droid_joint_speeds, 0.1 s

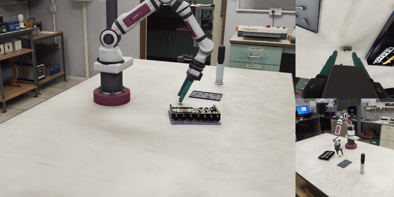R joints -15 46 100 -21 68 -22, 310 74 37, -38 -15 -91, 35 -94 0, 50. Camera 661 -1350 532, -32 89 -33, 94 34 1

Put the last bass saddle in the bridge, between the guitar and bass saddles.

[-0.02, 0.04, 0.01, 0.03, -0.06, 0.04, 0.38]
